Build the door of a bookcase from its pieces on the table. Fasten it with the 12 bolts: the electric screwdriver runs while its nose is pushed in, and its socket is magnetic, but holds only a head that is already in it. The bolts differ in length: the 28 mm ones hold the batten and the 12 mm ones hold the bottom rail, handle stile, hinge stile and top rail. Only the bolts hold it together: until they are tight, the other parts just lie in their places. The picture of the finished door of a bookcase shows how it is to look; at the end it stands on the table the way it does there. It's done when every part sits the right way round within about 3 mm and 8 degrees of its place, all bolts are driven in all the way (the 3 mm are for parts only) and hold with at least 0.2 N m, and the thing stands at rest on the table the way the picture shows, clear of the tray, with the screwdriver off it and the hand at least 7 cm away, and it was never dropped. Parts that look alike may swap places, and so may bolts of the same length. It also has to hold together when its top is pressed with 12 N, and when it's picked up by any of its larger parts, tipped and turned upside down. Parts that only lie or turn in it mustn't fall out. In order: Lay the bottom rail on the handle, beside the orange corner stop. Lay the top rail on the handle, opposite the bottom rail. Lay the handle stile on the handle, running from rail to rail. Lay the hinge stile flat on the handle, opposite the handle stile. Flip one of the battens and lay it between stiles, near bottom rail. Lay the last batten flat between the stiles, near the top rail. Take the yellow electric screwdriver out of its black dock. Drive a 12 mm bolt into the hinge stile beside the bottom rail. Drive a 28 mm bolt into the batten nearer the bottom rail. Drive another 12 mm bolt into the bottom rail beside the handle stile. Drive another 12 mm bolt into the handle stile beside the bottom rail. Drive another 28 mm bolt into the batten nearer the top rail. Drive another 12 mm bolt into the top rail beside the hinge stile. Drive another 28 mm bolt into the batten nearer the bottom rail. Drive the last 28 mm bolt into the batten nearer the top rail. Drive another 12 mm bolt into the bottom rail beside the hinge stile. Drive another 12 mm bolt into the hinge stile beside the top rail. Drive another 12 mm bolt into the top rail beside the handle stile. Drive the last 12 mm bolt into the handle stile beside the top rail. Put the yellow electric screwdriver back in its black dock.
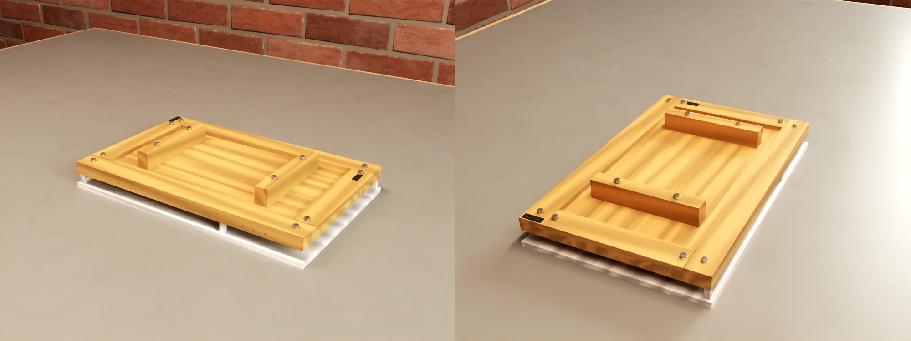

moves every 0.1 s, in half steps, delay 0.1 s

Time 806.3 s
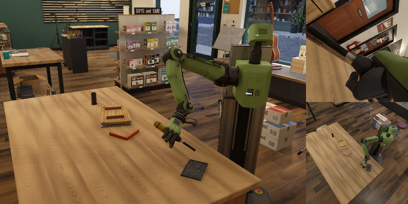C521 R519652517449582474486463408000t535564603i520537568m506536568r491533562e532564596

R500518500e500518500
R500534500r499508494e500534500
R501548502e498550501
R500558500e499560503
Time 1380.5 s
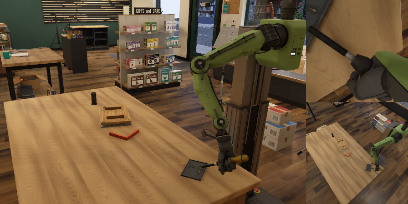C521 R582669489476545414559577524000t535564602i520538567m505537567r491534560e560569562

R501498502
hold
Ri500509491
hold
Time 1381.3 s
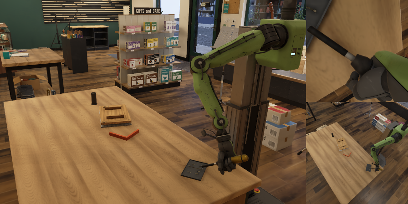C521 R581669489476545414559577524000t535564602i520538567m505537567r490535561e560569562

R492514506498504501500
R494512507498502501500i501508490
hold
hold
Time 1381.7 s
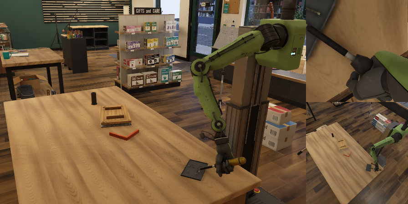C521 R579672490474543414559578521000t535564602i520538567m506537567r490535561e562573565

Rm500508493
hold
hold
Rm499508494
hold
Ri501508490r500507493
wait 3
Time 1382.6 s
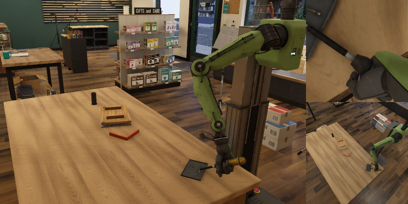C521 R579672490474543414559578521000t535564602i520538567m505537567r491534560e562574565

hold
hold
hold
hold
Rm500508494r499508494
hold
hold
hold
hold
Ri501509491
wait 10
Rm501508494
hold
hold
hold
hold
Rm499508494
hold
hold
hold
hold
Ri502508490
hold
hold
Rm500508493
Ri501508490
hold
hold
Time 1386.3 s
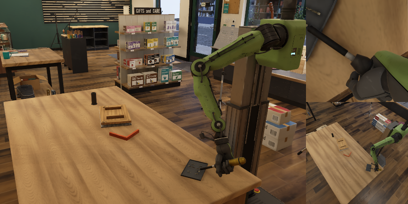C521 R579672490474543414559578521000t535564602i520538567m505537567r490535561e562574565

hold
Ri500508491
hold
hold
Rm500508494
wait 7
Rr500507493
hold
hold
hold
hold
hold
hold
Rr499508494
Ri501508491
R499504503498502501500
R498514501496502502500
R497516503
R498506505
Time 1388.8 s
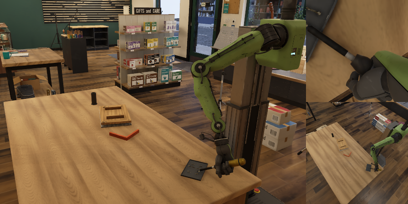C521 R579674490473542413559578520000t535564602i520538567m506537567r491535561e563576567

R496498506
R496496506
R496498506
hold
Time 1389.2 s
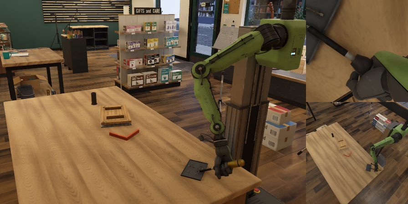C521 R578675490473542413559578520000t535564602i520538567m506537567r491535561e564577567

R498498505
R500500504
R498500505
hold
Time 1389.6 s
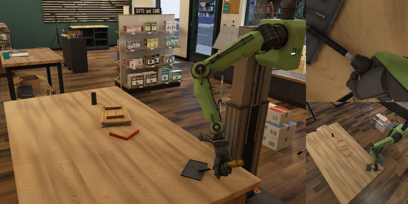C521 R578676491473542413559578520000t535564602i520538567m506537567r491535561e564577568

R498498505
R500498504500498500500
R496498506
R492498507501498497500
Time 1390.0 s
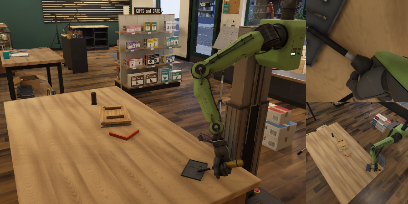C521 R577676491474542413559578520000t535564602i520538567m505537567r490535561e564577568

R489498509
R490498508
R490498508502500499500
R489498509
